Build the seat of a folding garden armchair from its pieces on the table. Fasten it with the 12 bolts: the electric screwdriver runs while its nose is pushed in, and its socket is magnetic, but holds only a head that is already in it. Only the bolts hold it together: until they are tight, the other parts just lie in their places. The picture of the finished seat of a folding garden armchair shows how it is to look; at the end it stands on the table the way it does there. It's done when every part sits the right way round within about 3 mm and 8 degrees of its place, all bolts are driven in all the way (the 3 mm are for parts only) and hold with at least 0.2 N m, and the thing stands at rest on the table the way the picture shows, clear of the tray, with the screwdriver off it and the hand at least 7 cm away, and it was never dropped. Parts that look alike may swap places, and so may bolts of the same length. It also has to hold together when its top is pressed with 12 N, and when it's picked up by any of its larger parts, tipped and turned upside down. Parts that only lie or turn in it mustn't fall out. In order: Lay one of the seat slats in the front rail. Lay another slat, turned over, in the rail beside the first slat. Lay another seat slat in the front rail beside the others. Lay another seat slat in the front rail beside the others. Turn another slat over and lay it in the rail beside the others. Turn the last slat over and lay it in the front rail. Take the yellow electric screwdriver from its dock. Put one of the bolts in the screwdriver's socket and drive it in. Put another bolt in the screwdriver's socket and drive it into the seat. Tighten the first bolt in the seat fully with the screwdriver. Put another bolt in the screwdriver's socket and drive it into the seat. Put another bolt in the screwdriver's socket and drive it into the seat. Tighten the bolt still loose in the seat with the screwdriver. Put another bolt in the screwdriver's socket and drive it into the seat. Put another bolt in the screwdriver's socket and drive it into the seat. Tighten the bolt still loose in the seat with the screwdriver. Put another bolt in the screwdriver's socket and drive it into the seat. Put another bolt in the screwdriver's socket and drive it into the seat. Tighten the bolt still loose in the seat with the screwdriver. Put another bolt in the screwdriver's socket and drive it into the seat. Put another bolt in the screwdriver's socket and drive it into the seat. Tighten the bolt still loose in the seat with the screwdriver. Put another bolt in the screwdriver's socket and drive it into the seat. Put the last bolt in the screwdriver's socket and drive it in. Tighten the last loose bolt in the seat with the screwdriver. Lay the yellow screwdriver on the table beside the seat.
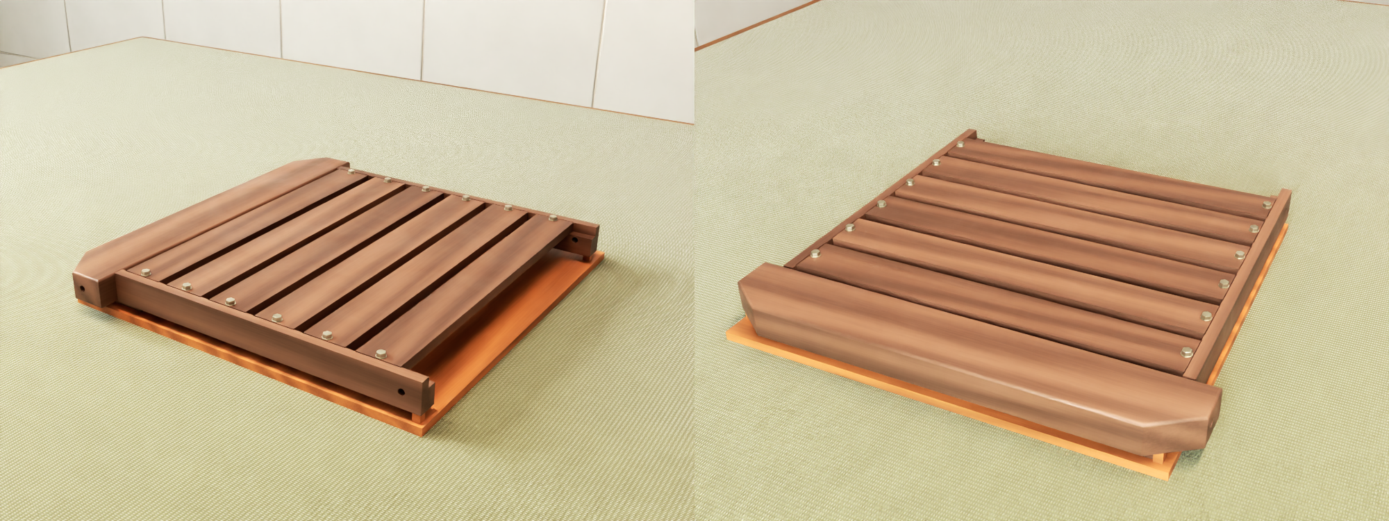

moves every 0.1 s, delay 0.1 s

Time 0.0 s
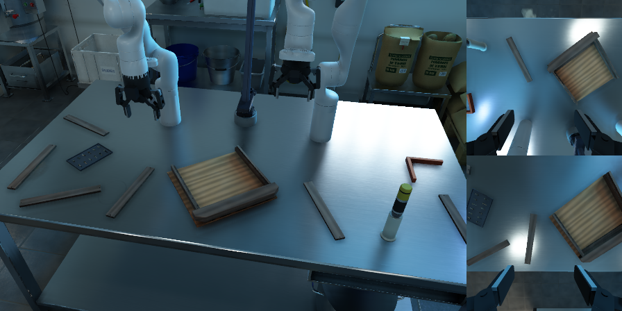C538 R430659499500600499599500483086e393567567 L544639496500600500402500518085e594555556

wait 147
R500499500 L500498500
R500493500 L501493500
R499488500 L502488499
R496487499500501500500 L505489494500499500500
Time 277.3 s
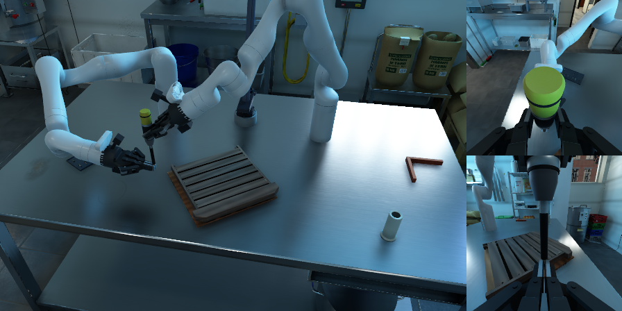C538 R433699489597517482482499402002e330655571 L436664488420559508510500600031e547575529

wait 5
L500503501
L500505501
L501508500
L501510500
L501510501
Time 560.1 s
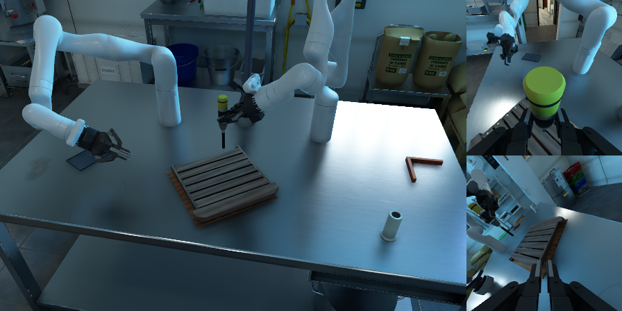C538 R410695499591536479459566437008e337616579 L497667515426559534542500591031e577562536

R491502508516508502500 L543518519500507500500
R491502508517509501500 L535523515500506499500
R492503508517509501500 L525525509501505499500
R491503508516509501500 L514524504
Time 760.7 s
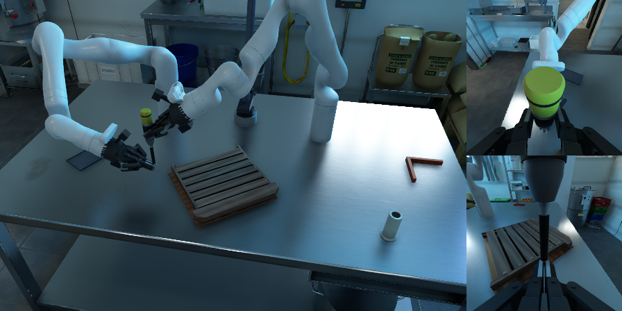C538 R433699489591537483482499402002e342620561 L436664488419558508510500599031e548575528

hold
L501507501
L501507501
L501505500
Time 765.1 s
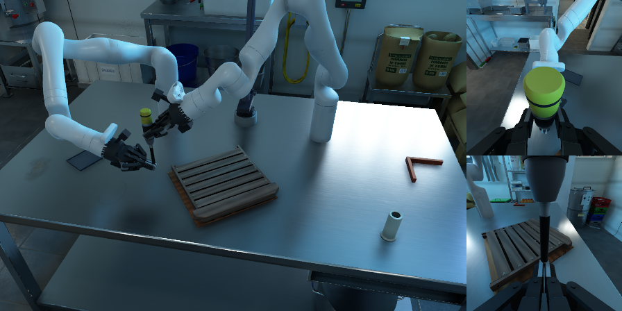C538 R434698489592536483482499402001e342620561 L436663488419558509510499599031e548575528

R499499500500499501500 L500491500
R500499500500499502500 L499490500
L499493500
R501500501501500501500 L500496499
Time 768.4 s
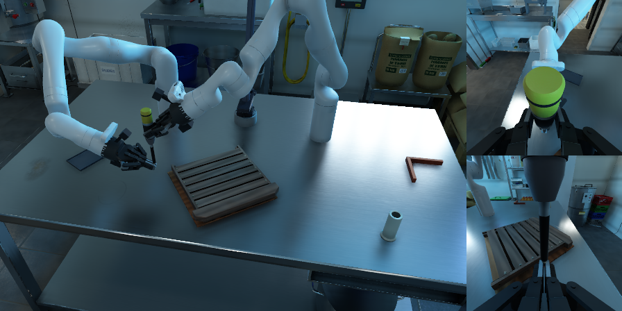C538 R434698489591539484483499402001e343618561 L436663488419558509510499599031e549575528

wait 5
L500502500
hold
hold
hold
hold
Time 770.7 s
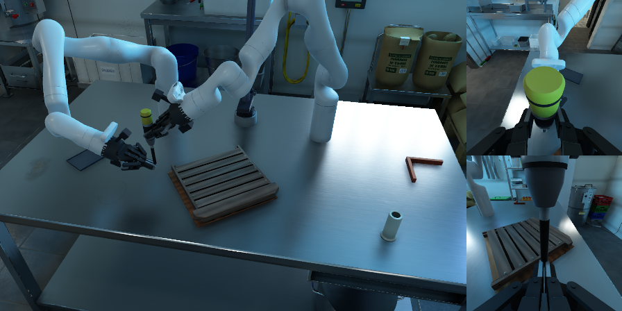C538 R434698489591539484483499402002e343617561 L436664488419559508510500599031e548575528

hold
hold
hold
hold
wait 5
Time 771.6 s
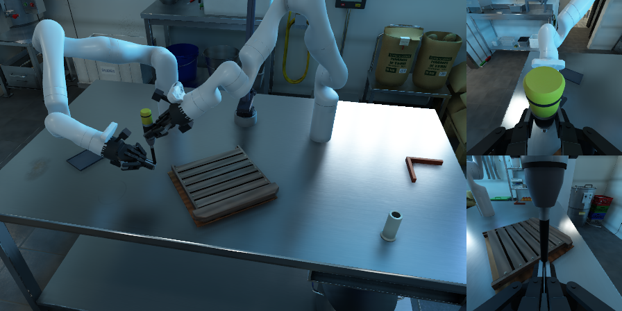C538 R433698489591538484483499402002e343618561 L436664488420559508510500599031e548575528

hold
hold
hold
hold
R500500500500500500505
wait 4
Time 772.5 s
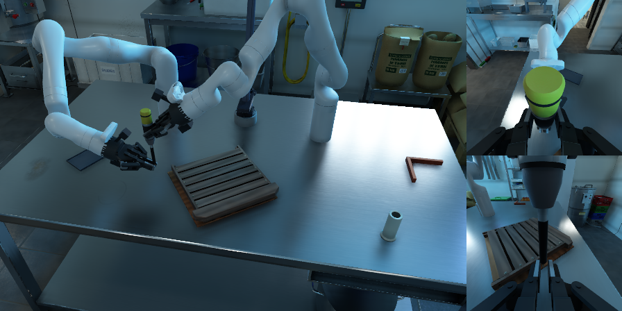C538 R434698489591538484483499402011e343618561 L436664489419558509510499599031e548575528

hold
L500498499
L500496499
L500493499
L500490500
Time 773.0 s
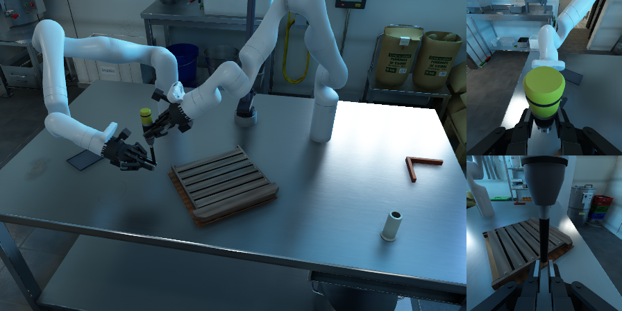C538 R434698489591538484483499402011e343618561 L436663488419558509510499599031e548575528

R499500500 L500487501
R497498500 L500486501
R492497501 L501486500
R488495502 L502486500
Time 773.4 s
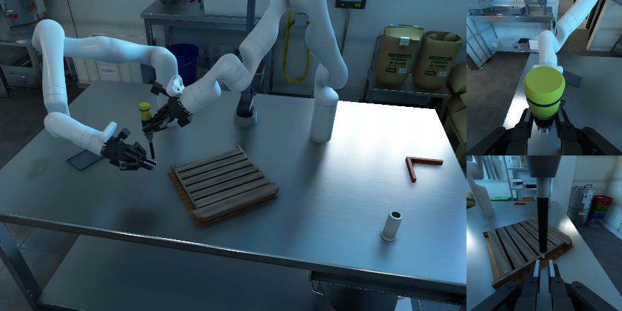C538 R432697489591538484483499402011e343617562 L436658489419558509510499599031e549573530

R482492504 L508487505500502500500
R475487505 L517492514499505500500
R470478504 L528499522500507500500
R472467503e505479514 L536504528500509501500
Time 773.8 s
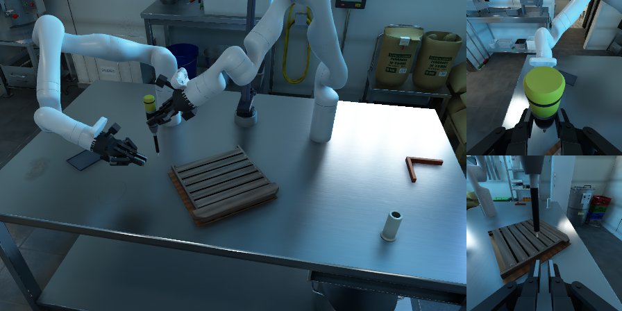C538 R422692491591539483482499402011e342614567 L443654494420558513516500599031e555570533

R475458503 L539507530500511500500
R477455504 L540511530500512500500
R481457504 L541511530501513500500
R485462503 L542511529501513500500
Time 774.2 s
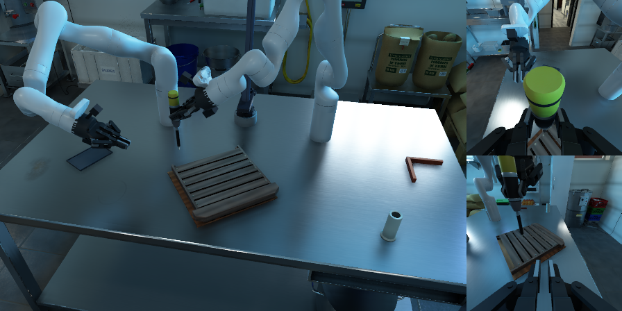C538 R412673493591539483482499402011e346603574 L460658506423558525532501595031e563566534

R489470502 L541510529500514499500
R493477501 L540513529500514499500
R497485501 L540514529501514500500
R499491501 L540514530501514500500
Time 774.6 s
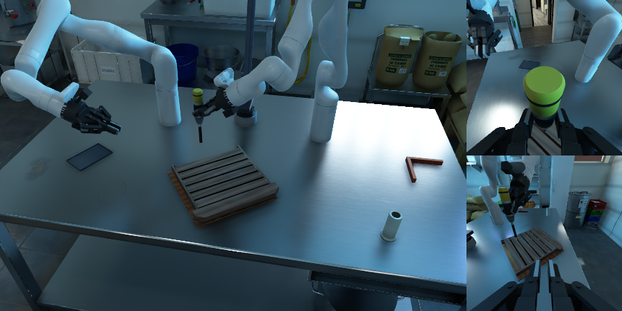C538 R409663493591539483482499402011e348599577 L476663519429558540549501587031e569565534

R500495501 L541513531500514500500
R500498500 L541513532500513499500
L541515531501512499500
L539517530501512499500
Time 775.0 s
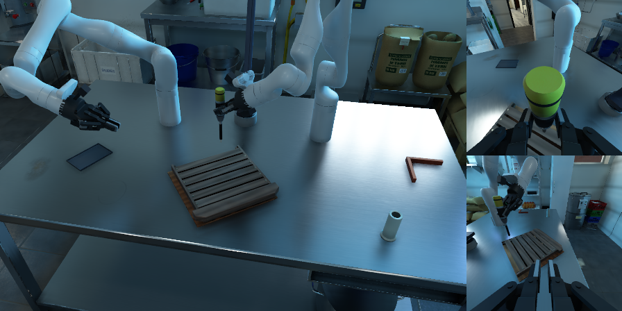C538 R409662494591538484483499402011e348598577 L493669532437558552564501577031e573564534

L534521525500511500500
L527524519500509500500
L518524511501506499500
L510520505
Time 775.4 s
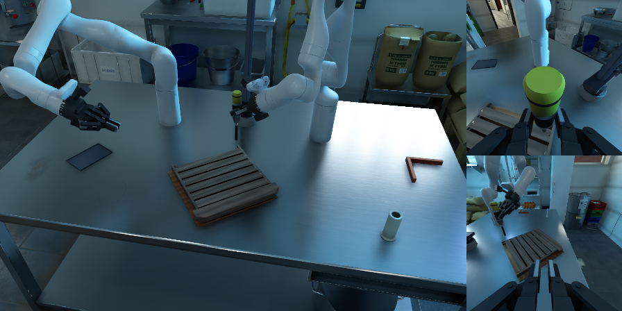C538 R409662494591538484483499402011e348598577 L505678540444558559573501568031e573566529

L504515501
L502510499
hold
hold
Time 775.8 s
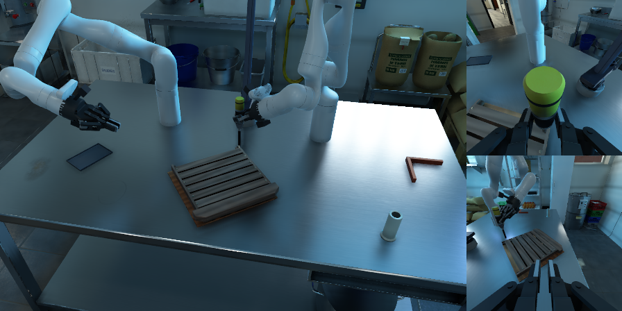C538 R409662494591538484483499402011e348598577 L506683540445558560574500568031e572568525

L500500500
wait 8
L501500500
L502501500
L502502500
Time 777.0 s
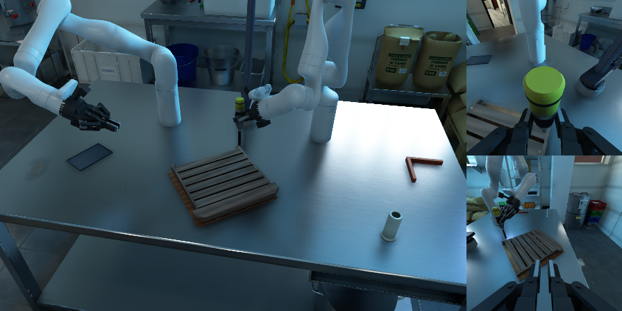C538 R409662494591538484483499402011e348598577 L506683540445558560574500568031e572568525

L501503500
L500503500
L500503500
L500502500e495501500
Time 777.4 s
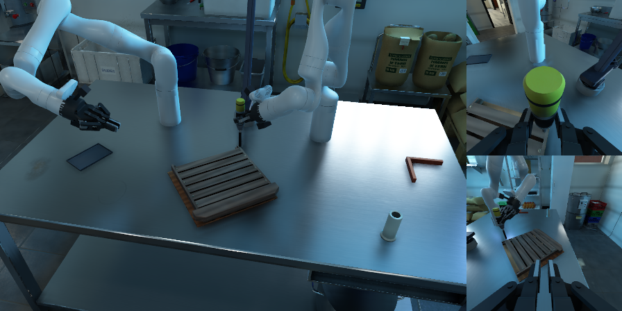C538 R409662494591538484483499402011e348598577 L506685540445558560574500568031e572569524

L500502500
hold
L500501501
L500500500
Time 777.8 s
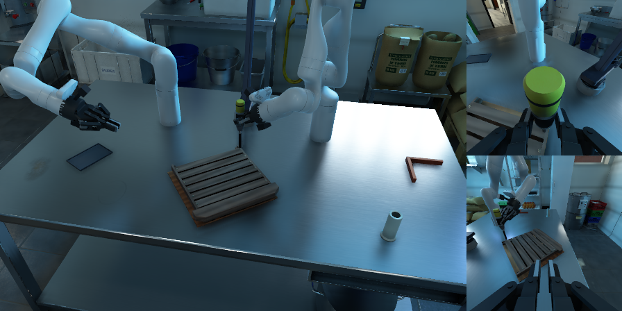C538 R409662494591538484483499402011e348598577 L506686540445558560574500568031e570569524

L499500499
L500500498
L502500498
L503499500
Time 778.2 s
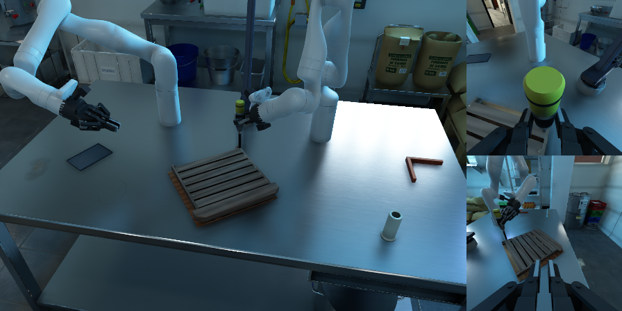C538 R409662494591538484483499402011e348598577 L506686540445558560574500567031e570570523

L502499501
L500499502
L498500502
L497500501
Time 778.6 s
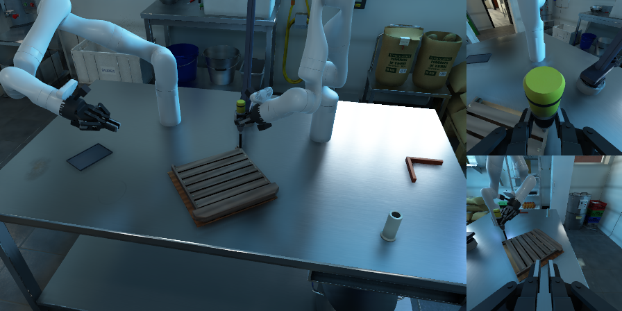C538 R409662494591538484483499402011e348598577 L507686540445558559574501568031e571570523

hold
L499500498
L500501498
L502501498
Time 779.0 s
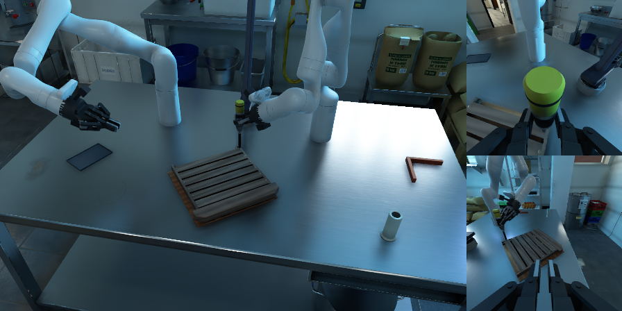C538 R409662494591538484483499402011e348598577 L506686540445559560574500568031e570570523

hold
L501499501
L499499502
hold
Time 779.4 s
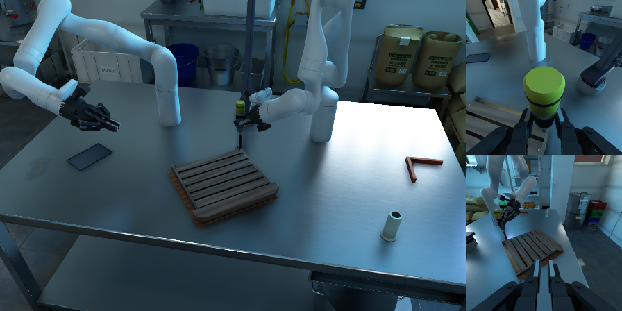C538 R409662494591538484483499402011e348598577 L507686540445558560574500568031e570570523

hold
L500500500
hold
hold
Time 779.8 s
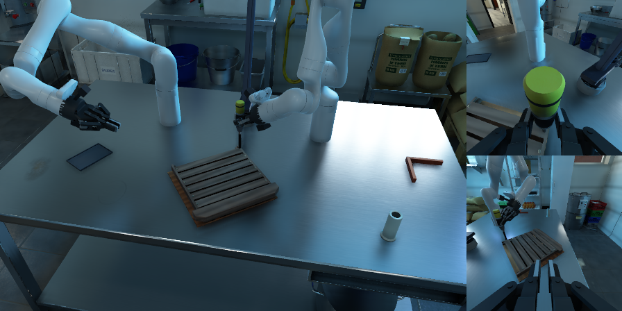C538 R409662494591538484483499402011e348598577 L506687540445558560574500568031e570570523

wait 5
L500500500
L500501499
L501502499
L501502499
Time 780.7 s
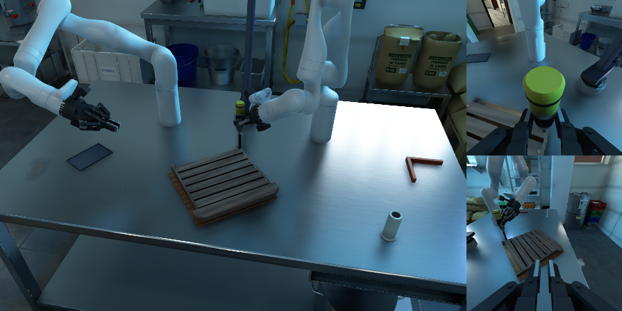C538 R409662494591538484483499402011e348598577 L506687540445558560574500568031e570570522

L501502500
L501501500
L501501499
hold
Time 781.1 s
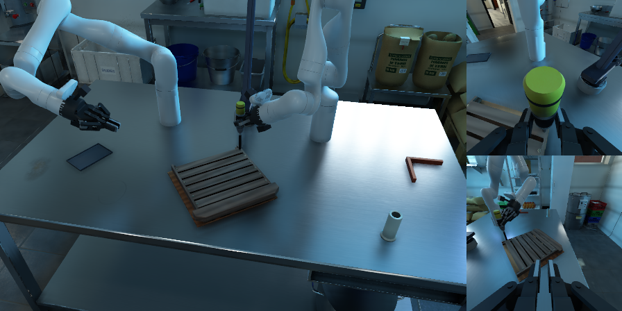C538 R409662494591538484483499402011e348598577 L507687540445558560574501568031e570571522

L501501499
L501501498
L502501498
L502501497
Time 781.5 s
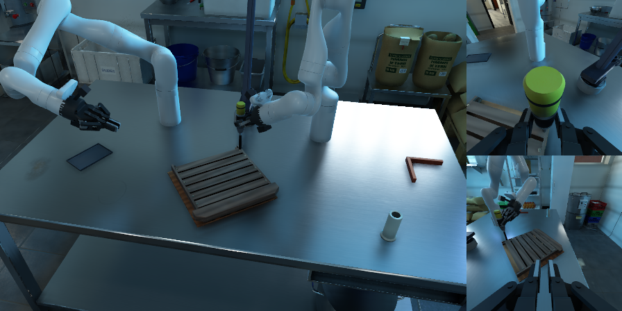C538 R409662494591538484483499402011e348598577 L507688539445558560574500568031e570571521

hold
L500500498
hold
L500500500
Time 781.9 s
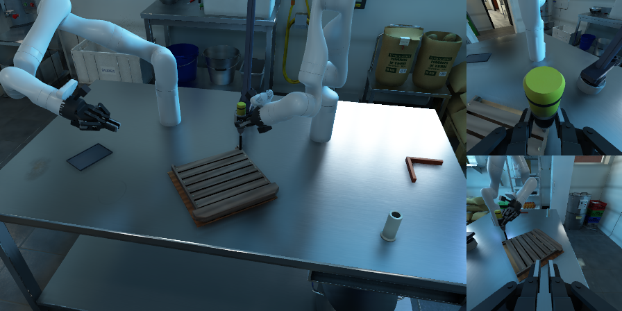C538 R409662494591538484483499402011e348598577 L507688539445557560574500568031e570571521

hold
L499501501
L499503501
L500505500
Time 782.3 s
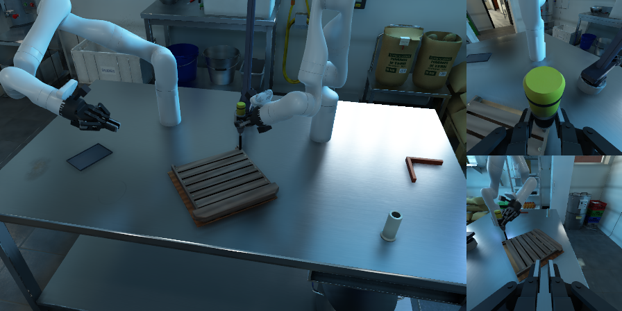C538 R409662494591538484483499402011e348598577 L507688539445558560574500568031e570571521

L500505500
hold
hold
hold
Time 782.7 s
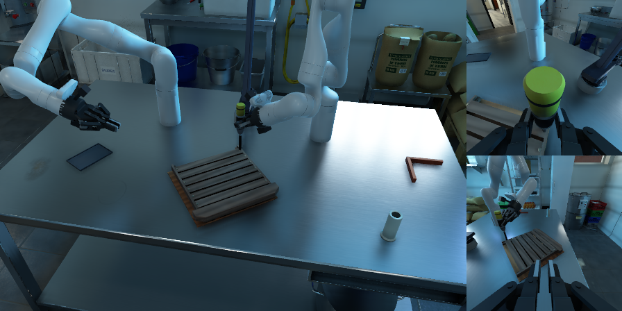C538 R409662494591538484483499402011e348598577 L507688539445558560574500568031e570572520

L500503500
hold
hold
L500503499
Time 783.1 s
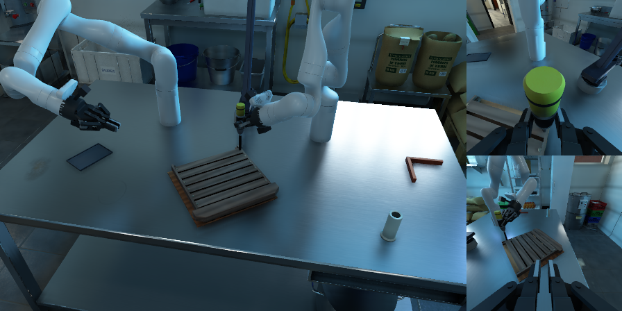C538 R409662494591538484483499402011e348598577 L507688539445558560574500568031e570572520

hold
hold
L500503500
hold
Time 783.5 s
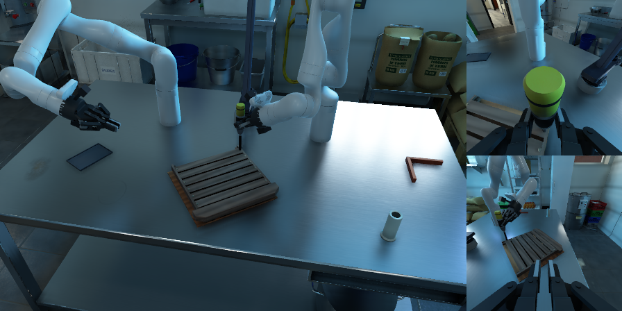C538 R409662494591538484483499402011e348598577 L507689539445558560574500568031e570572520

L501503500
L501503500
hold
hold
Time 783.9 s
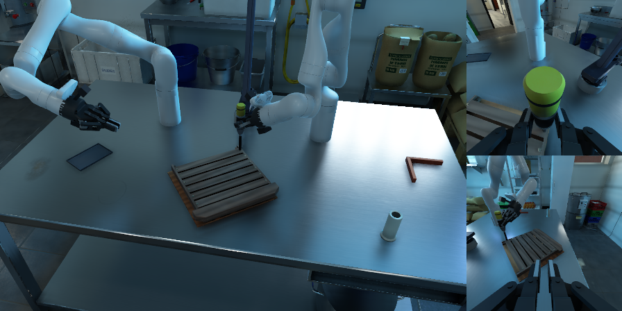C538 R409662494591538484483499402011e348598577 L507689539445558560574500568031e570572520

hold
L501503500
hold
hold
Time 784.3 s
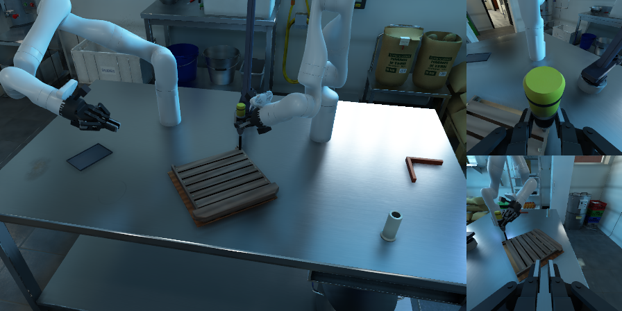C538 R409662494591538484483499402011e348598577 L507689539444558560574501568031e570572520

hold
hold
hold
hold
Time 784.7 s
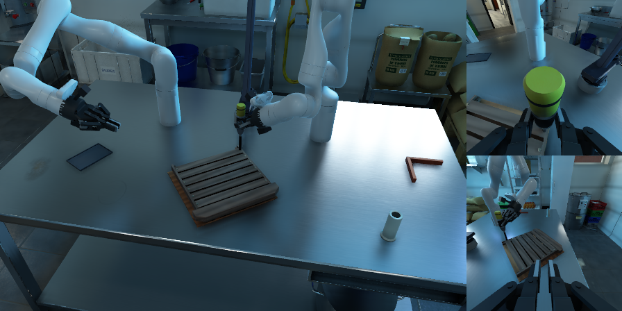C538 R409662494591538484483499402011e348598577 L507689539444558560574501568031e570572520

L500501500
L500499500
L500498501
hold
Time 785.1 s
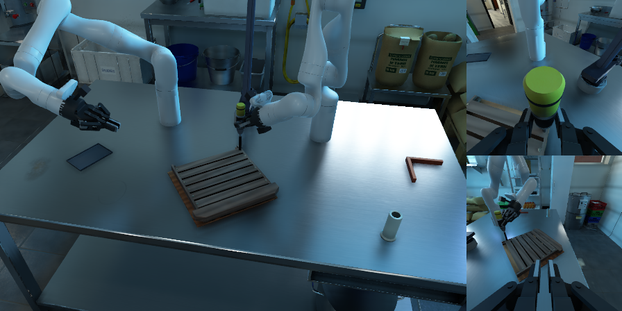C538 R409662494591538484483499402011e348598577 L507688539445558560574500568031e570571521

hold
hold
hold
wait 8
L500502500
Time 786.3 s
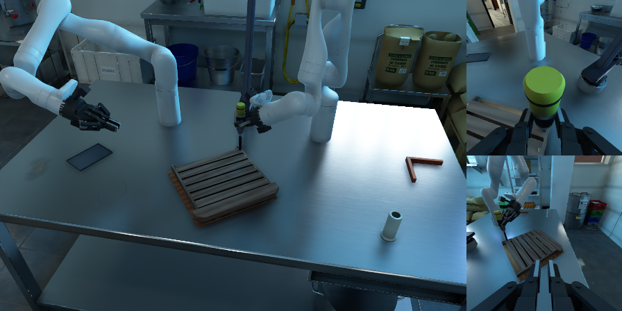C538 R409662494591538484483499402011e348598577 L507688540445558560574501568031e570571521

L500503500
L500505499
L500506498
hold
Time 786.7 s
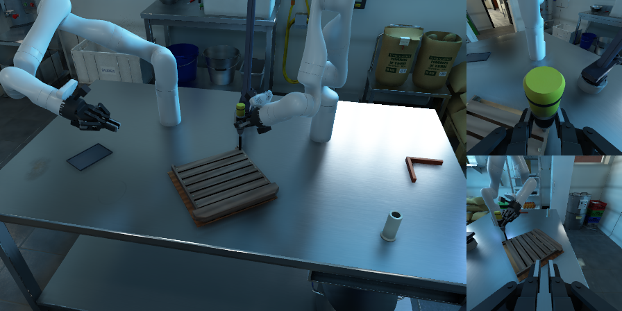C538 R409662494591538484483499402011e348598577 L507689539445558560574500567031e570572520

hold
hold
hold
hold
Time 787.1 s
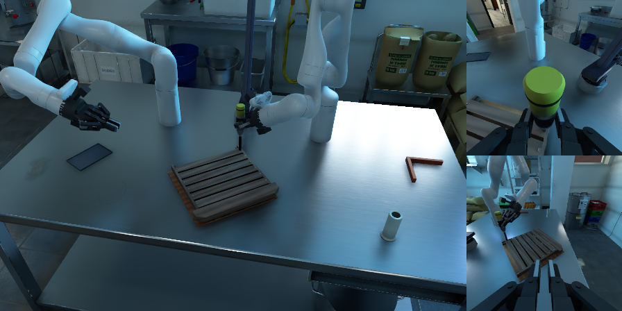C538 R409662494591538484483499402011e348598577 L507689539445558560574500567031e570572520

hold
hold
L501503500
hold
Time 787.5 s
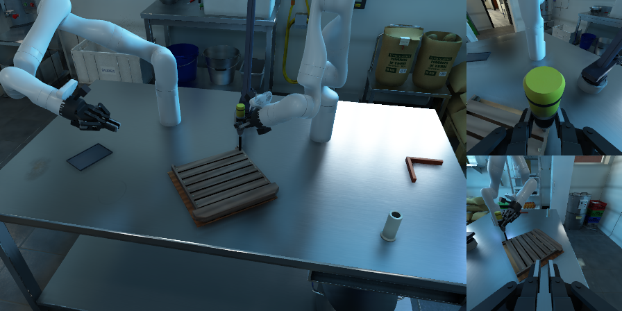C538 R409662494591538484483499402011e348598577 L507689539445558560574500567031e570572520

hold
hold
hold
L500504500
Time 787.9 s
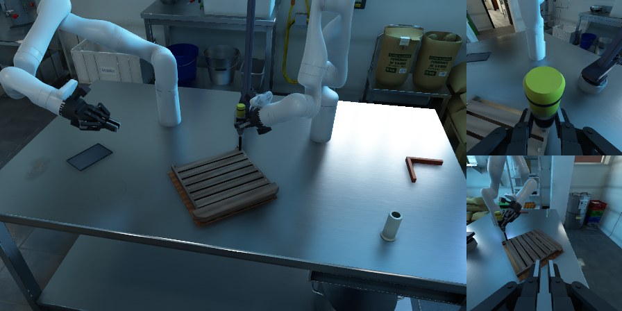C538 R409662494591538484483499402011e348598577 L507689539445558560574501568031e570572520

hold
hold
L501504499
hold
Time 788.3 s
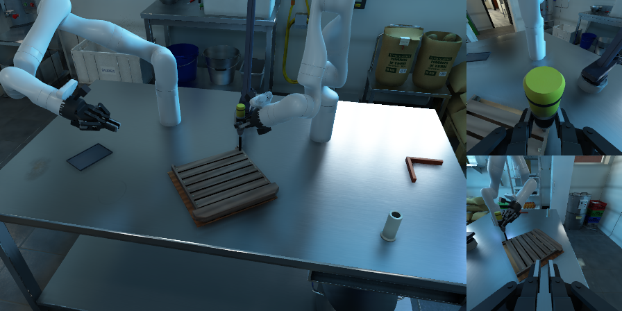C538 R409662494591538484483499402011e348598577 L507690540445558560574501567031e570572520

hold
hold
hold
hold
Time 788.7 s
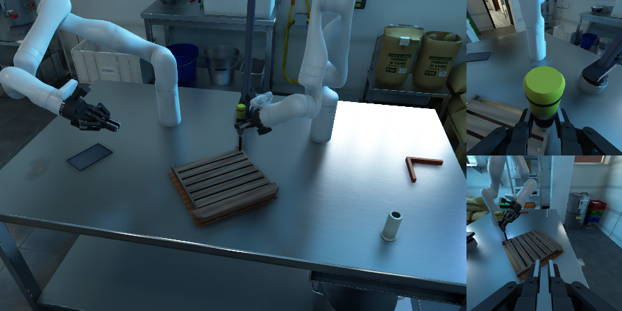C538 R409662494591538484483499402011e348598577 L507690539444558560574501568031e570572519

hold
hold
hold
L500500499
